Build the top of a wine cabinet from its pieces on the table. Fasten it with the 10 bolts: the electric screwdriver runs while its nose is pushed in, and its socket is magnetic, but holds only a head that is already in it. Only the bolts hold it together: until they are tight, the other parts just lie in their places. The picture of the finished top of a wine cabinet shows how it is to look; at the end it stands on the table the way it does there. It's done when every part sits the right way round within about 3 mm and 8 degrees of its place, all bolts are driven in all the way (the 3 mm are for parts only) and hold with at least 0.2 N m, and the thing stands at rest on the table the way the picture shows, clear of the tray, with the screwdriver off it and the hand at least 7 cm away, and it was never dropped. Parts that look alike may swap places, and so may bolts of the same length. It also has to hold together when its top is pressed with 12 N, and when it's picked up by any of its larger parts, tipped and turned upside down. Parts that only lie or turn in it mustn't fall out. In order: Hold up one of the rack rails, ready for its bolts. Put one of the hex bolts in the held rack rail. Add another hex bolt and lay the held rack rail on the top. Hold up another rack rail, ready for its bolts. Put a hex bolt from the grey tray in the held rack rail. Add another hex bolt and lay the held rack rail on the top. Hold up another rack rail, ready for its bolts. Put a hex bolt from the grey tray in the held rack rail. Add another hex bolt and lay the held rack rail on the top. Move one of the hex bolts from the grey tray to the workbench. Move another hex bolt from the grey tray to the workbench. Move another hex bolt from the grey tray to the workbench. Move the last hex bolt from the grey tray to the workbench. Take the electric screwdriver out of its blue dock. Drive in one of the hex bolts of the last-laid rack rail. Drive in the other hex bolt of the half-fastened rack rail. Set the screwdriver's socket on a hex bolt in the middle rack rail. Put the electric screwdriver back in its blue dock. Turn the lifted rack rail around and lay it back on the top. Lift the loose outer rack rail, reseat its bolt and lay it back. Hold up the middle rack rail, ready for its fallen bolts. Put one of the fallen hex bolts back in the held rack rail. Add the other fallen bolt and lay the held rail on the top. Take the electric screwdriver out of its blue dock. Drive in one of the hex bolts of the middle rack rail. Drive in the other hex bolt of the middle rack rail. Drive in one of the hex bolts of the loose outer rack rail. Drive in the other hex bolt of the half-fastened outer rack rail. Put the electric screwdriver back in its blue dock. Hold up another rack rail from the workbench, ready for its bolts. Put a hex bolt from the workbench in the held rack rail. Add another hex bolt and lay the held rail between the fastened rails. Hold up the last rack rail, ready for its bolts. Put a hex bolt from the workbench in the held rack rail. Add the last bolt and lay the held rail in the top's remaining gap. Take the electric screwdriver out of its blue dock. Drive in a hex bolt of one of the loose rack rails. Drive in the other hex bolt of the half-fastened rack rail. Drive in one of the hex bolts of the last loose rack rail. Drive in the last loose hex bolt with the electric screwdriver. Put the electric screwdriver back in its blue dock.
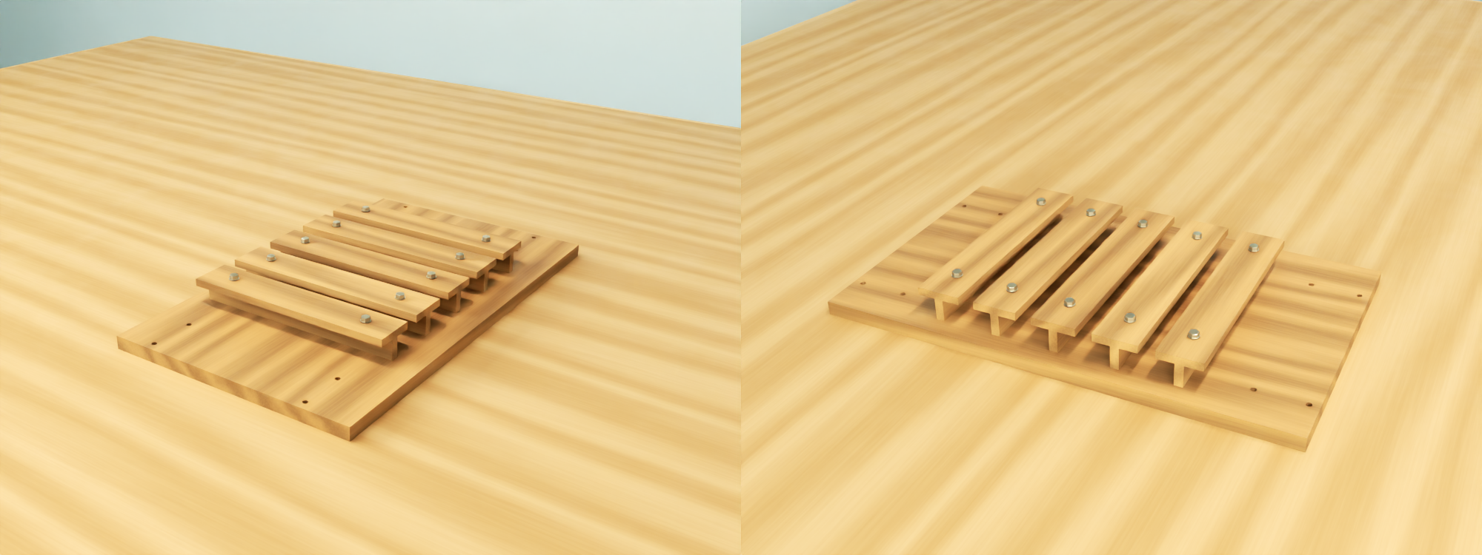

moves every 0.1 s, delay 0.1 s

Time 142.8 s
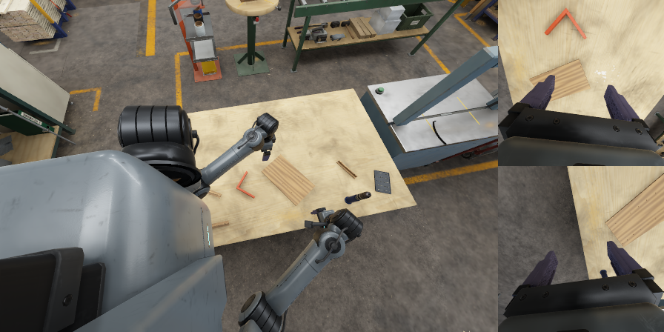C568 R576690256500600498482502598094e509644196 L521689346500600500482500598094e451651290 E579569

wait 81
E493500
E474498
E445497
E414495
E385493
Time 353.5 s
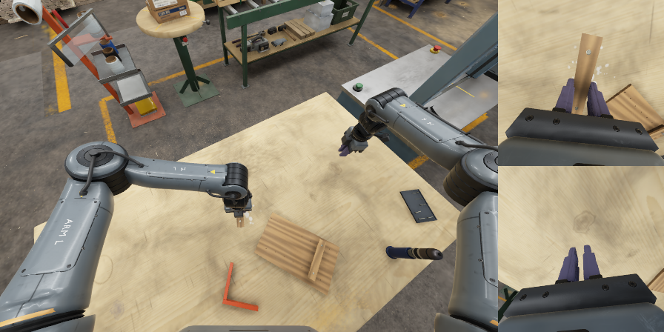C564 R603663348501600502499502400014e604566277 L487675285500600500600500508028e420578288 E500564

B495496483
B490492469
R503500498 B486489456
B483486445
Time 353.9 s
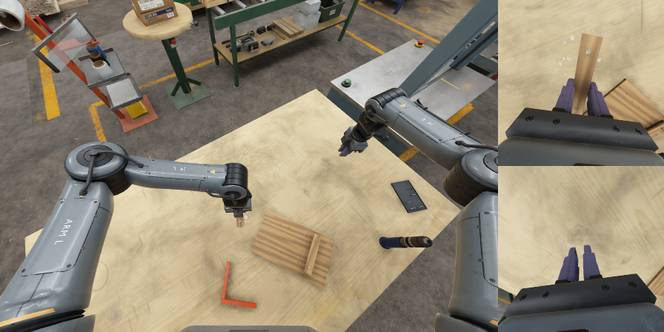C565 R612664336501600502495502400014e611567265 L494676277500600500600500504028e427579283 E500564

B480485437
B478484432
B477483429
B477483428
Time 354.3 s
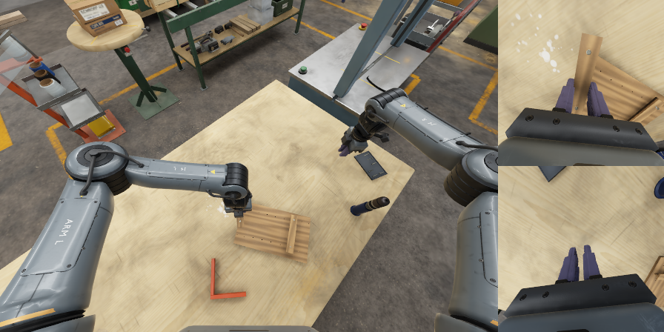C564 R615667337501600502493502400014e613570267 L497679281500600500600500502028e429582288 E500564

B478484431
B480485436
B483487445
B486489456
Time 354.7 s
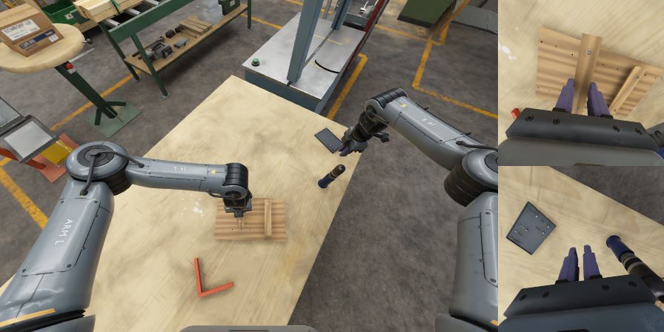C564 R614664339501600502494502400014e612567269 L496676281500600500600500504028e428580287 E500564

B490492468
B495496482
hold
hold
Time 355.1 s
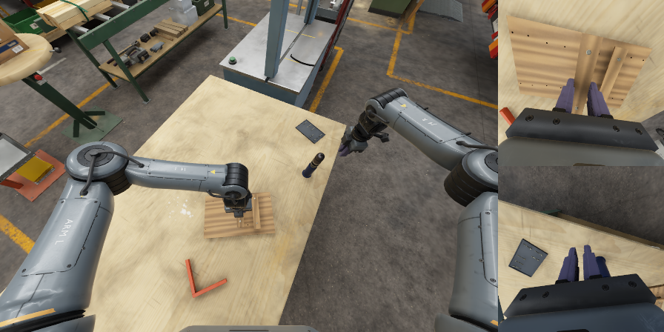C564 R605665347501600502499502400014e607567277 L490676284500600500600500508028e422580288 E500564

hold
hold
hold
hold
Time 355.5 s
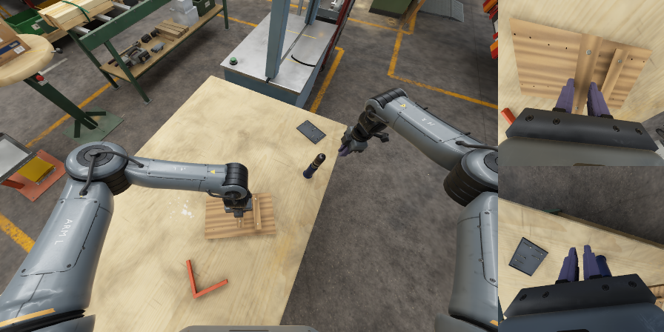C564 R604664349501600502500502400014e607567279 L490676285500600500600500509028e422579288 E500564

hold
hold
hold
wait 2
L499501498
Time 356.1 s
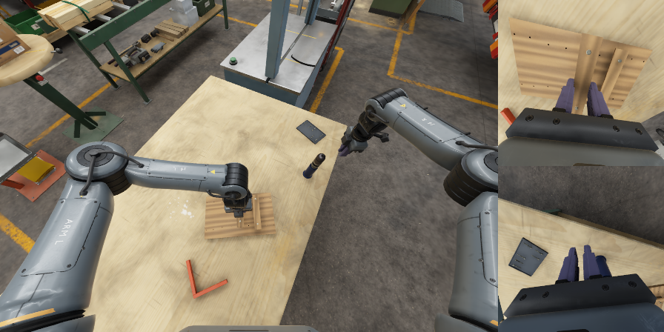C564 R604664350501600502500502400014e607567279 L490676285500600500600500509028e422579288 E500564

L498503496e502495501
L498507495499500500500
L499510495499500500500e504499501
L498514495
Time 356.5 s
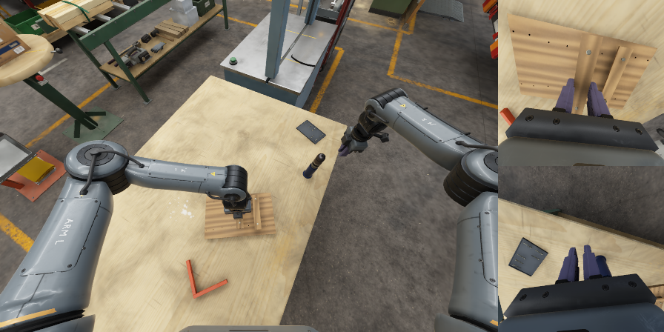C564 R604664350501600502500502400014e607567279 L489679283500600499600500510028e423579288 E500564

L499514497
L500512499
L500508500
L500504500
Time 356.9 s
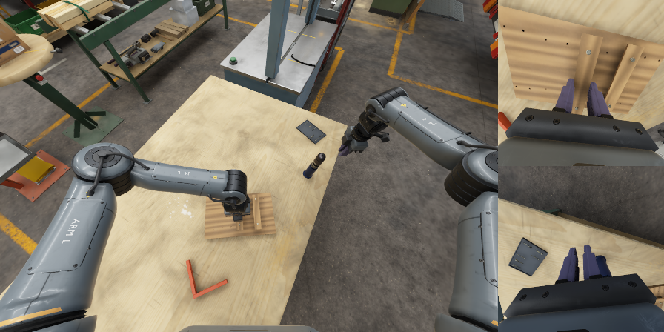C564 R604664350501600502500502400014e607567279 L489684283500600499600500510028e424581288 E500564

L500501500
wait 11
L500501500
L500505500
L500508500500501500500
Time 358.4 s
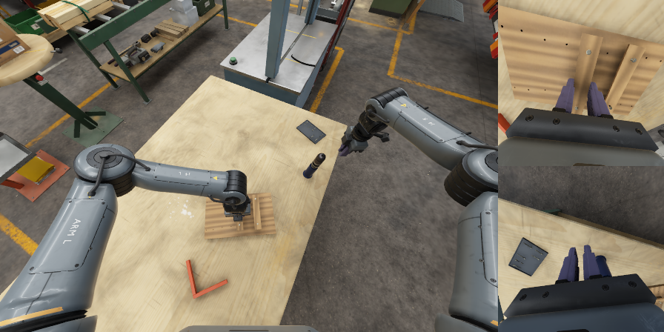C564 R604664350501600502500502400014e607567279 L489685283500600499600500510028e424582288 E500564

L500508500
L500506501
L500504501
L500503500
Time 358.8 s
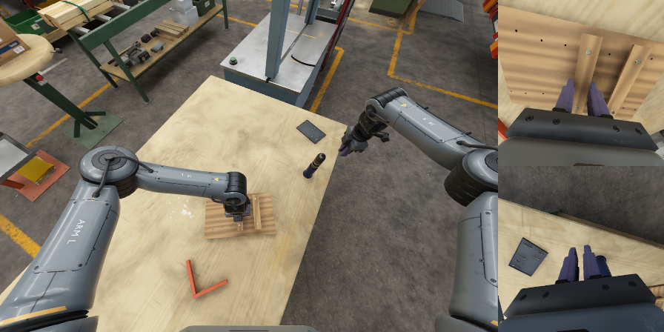C564 R604664350501600502500502400014e607567279 L489688283500600499600500509028e424584287 E500564

L500503500
L500502500
L500501500
L500501500
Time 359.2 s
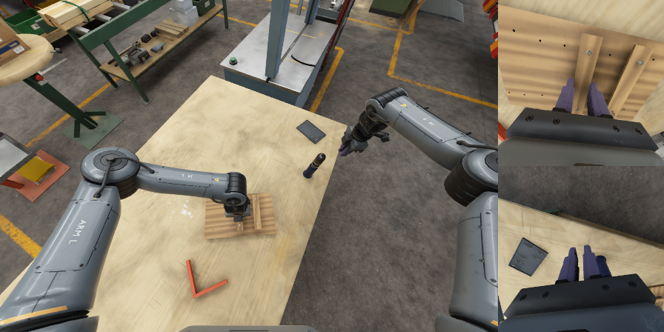C564 R604664350501600502500502400014e607567279 L489689283500600499600500509028e424584287 E500564

hold
hold
hold
hold
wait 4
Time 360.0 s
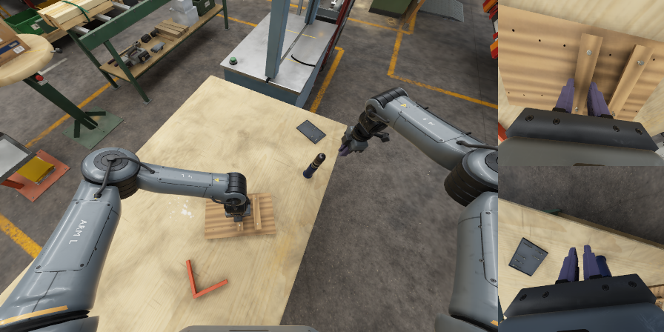C564 R604664349501600502500502400014e607567279 L489689283500600499600500509028e424584287 E500564

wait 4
L501500500
L502500500
L501500499
L499500498
L498500499
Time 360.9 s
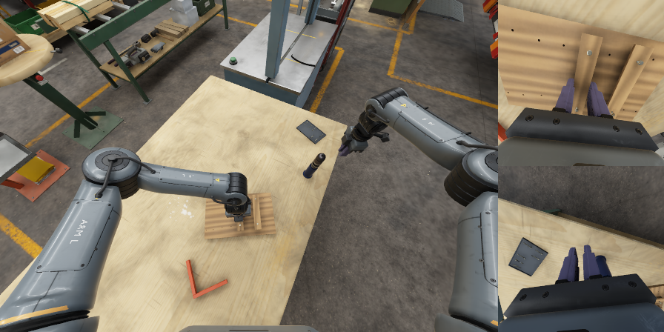C564 R604664350501600502500502400014e607567279 L489689282500600499600500509028e425584287 E500564

L498500501
L499500502
L501500502
L502500501
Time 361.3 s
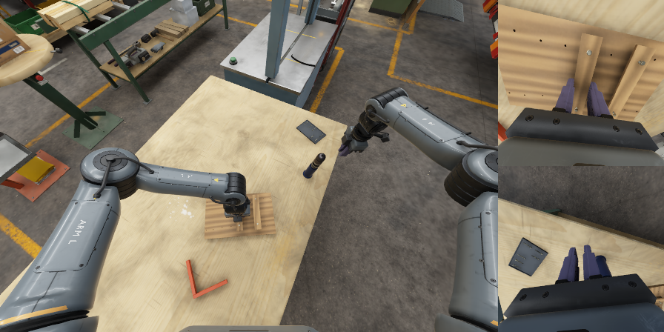C564 R604664350501600502500502400014e607567279 L488689283500600499600500509028e424584287 E500564

L502500498
L500500498
L498500499
hold
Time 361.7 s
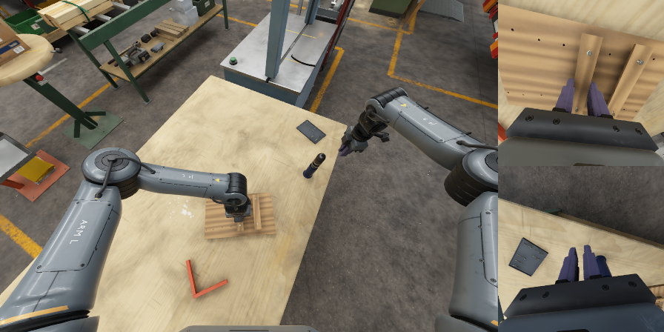C564 R604664349501600502500502400014e607567279 L489689282500600499600500509028e424585287 E500564

L499500502
L501500502
L502499501
L502499499
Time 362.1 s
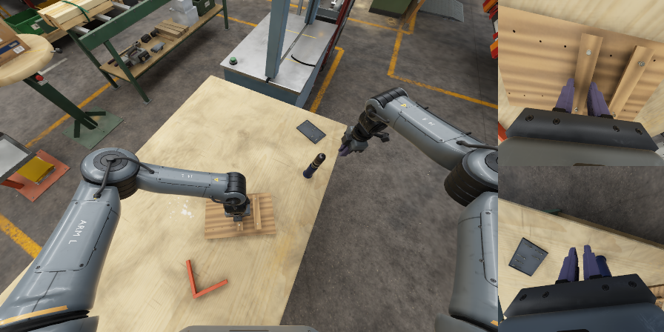C564 R604664350501600502500502400014e607567279 L489689283500600499600500509028e424584287 E500564

L500500498
hold
L499501500
L500501501
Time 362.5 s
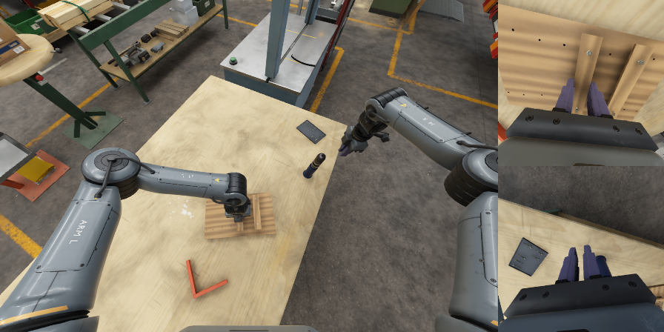C564 R604664349501600502500502400014e607567279 L489689282500600499600500509028e424585287 E500564

L500502501
hold
hold
hold
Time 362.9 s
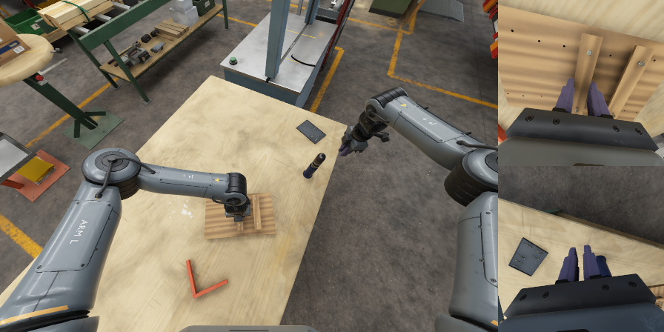C564 R604664349501600502500502400014e607567279 L489690283500600500600500509028e424585287 E500564

hold
hold
hold
hold
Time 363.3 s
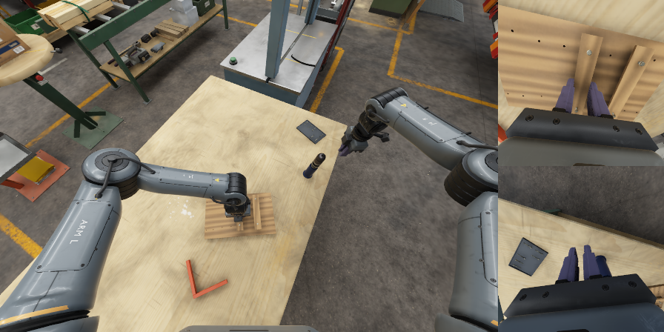C564 R604664350501600502500502400014e607567279 L489690283500600500600500509028e424585287 E500564

hold
hold
hold
hold
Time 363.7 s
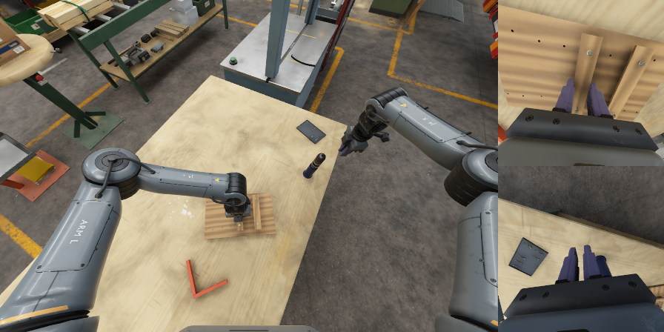C564 R604664350501600502500502400014e607567279 L489690283500600500600500509028e424585287 E500564

hold
hold
hold
hold
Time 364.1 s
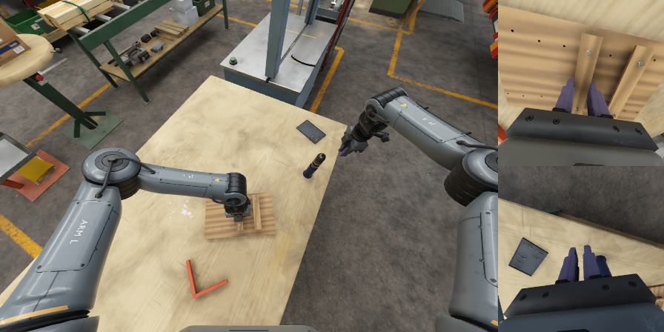C564 R604664350501600502500502400014e607567279 L489690283500600500600500509028e424585287 E500564

hold
hold
hold
hold
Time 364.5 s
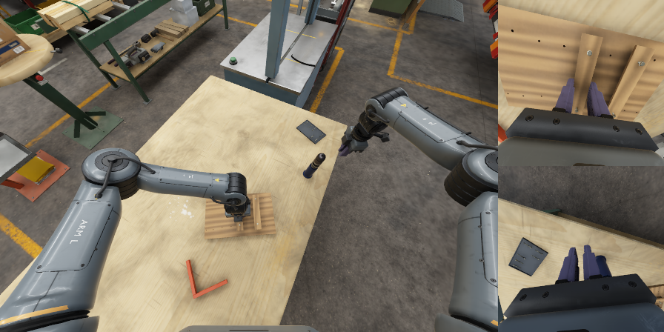C564 R604664350501600502500502400014e607567279 L489690283500600500600500509028e424585287 E500564

hold
hold
hold
hold
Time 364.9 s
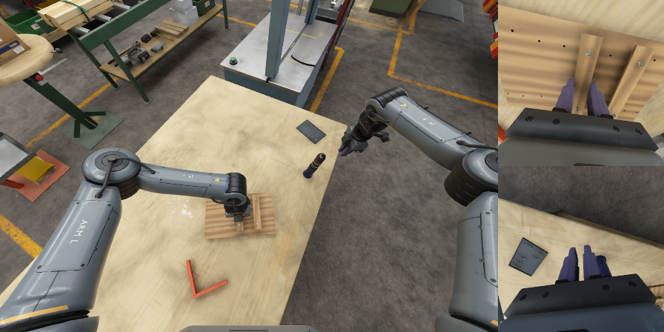C564 R604664350501600502500502400014e607567279 L489690283500600500600500509028e424585287 E500564

hold
hold
hold
hold
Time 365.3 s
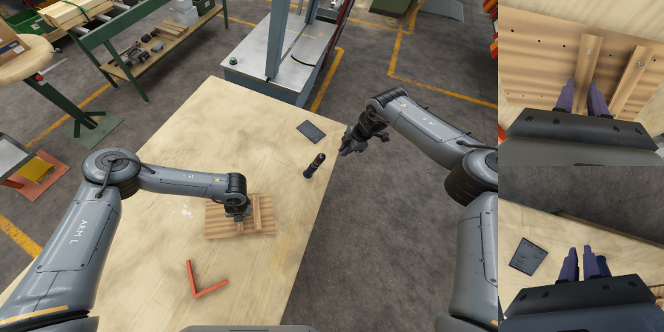C564 R604664350501600502500502400014e607567279 L489690283500600500600500509028e424585287 E500564

hold
hold
hold
hold
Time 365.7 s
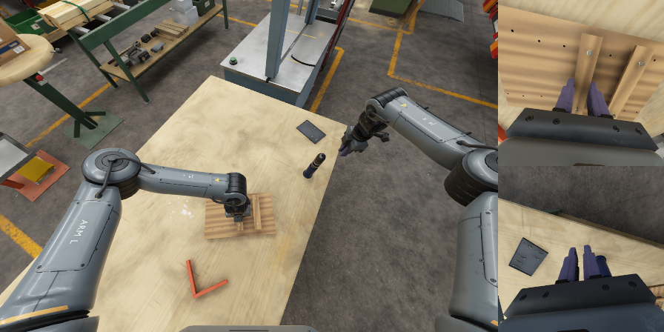C564 R604664350501600502500502400014e607567279 L489690283500600500600500509028e424585287 E500564

hold
hold
hold
hold
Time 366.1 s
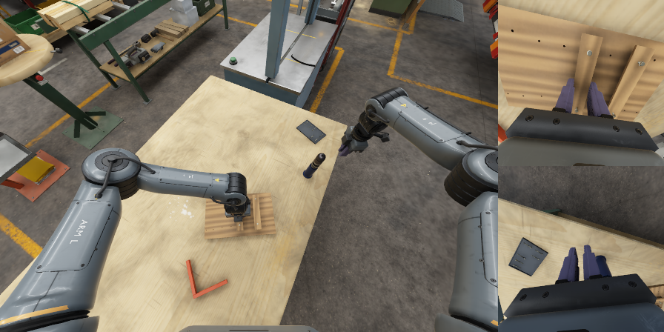C564 R604664350501600502500502400014e607567279 L489690283500600500600500509028e424585287 E500564

hold
hold
hold
hold
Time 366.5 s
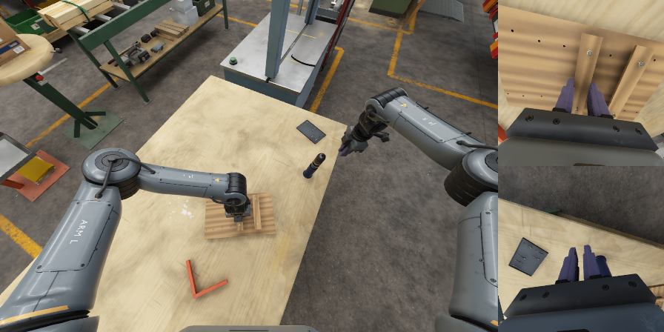C564 R604664350501600502500502400014e607567279 L489690283500600500600500509028e424585287 E500564

hold
hold
hold
hold
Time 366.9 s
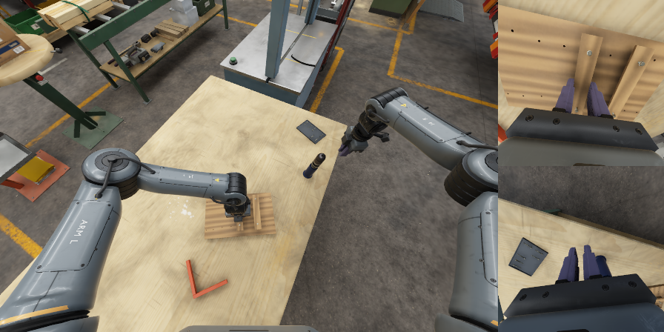C564 R604664350501600502500502400014e607567279 L489690283500600500600500509028e424585287 E500564

hold
hold
hold
hold
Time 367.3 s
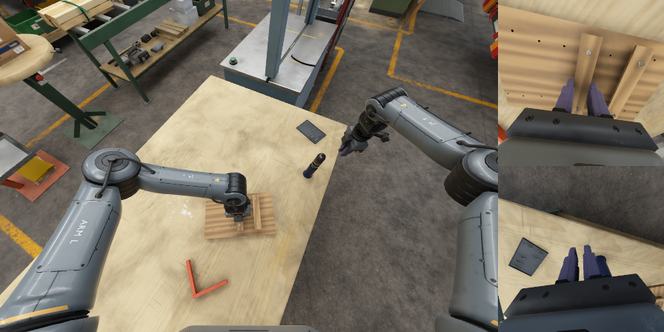C564 R604664350501600502500502400014e607567279 L489690283500600500600500509028e424585287 E500564

hold
hold
hold
L500501500500500500515
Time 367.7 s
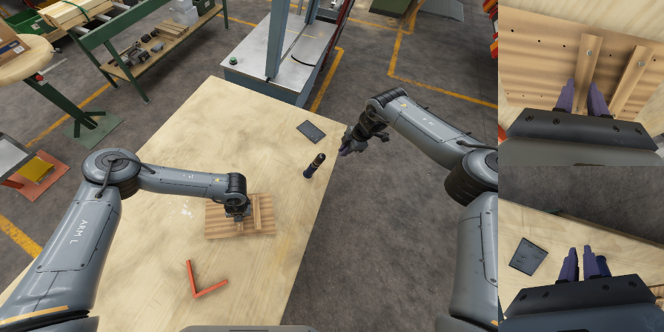C564 R604664350501600502500502400014e607567279 L489690283500600500600500509028e424585287 E500564

L500501500500500500510
hold
hold
hold
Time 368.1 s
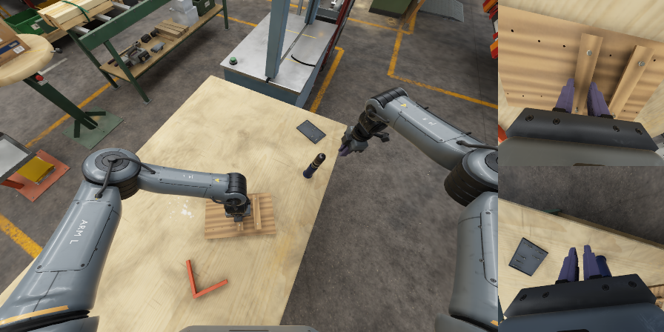C564 R604664350501600502500502400014e607567279 L489690283500600500600500509029e424585287 E500564

hold
hold
L500499500
L500497500
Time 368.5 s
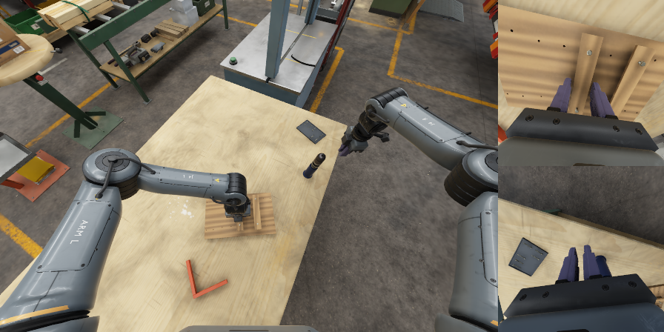C564 R604664349501600502500502400014e607567279 L489690283500600500600500509038e424585287 E500564

L500496500
L500494500
L500490500
L500485500
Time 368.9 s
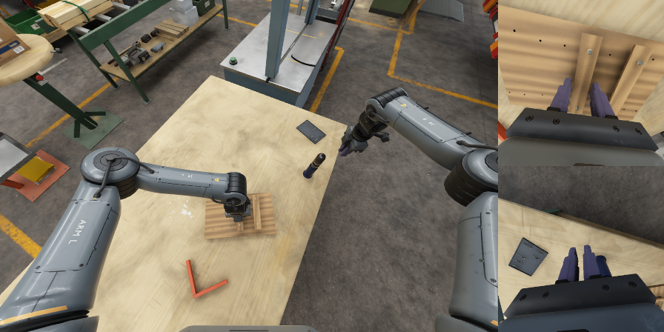C564 R604664349501600502500502400014e607567279 L489687283500600499600500509038e424583287 E500564

L500482500e500486502
L500482500
L500486500
L500492500
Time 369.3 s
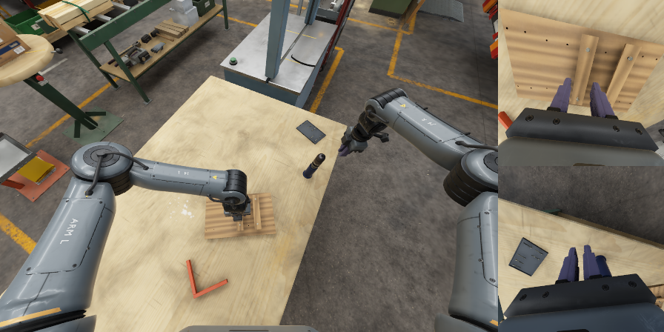C564 R604664350501600502500502400014e607567279 L489680283500600500600500509038e423579288 E500564

L500496500
hold
hold
hold
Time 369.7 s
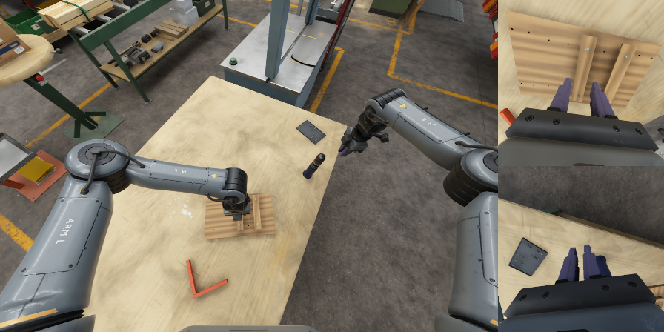C564 R604664350501600502500502400014e607567279 L489679283500600500600500509038e423578288 E500564

hold
B497504498
B492509496
B487514493
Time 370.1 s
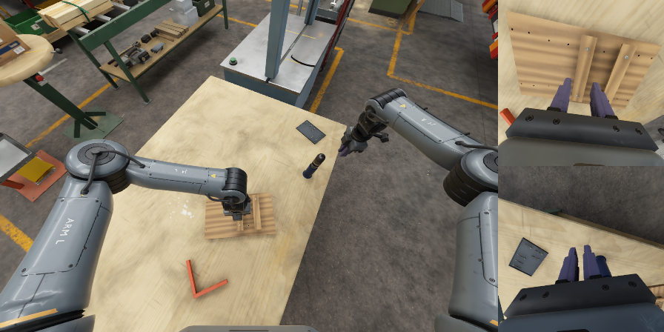C564 R604664349501600502499502400014e606567277 L488679282500600500600500508038e422578287 E500564

B483520491
B479525489
B475530486
B471534484
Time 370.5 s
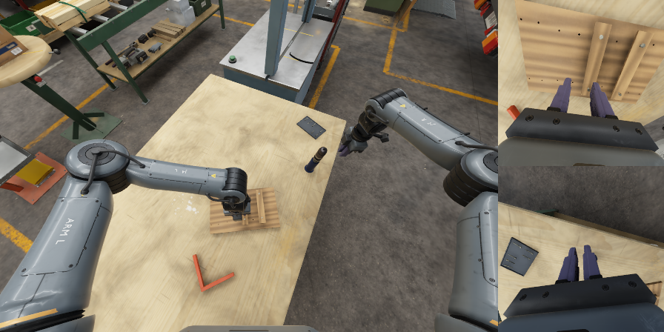C564 R604667341501600502498502400014e603570268 L487681277500600500600500506038e420580283 E500564

B468538482
B465542481
B462546479
B460549478
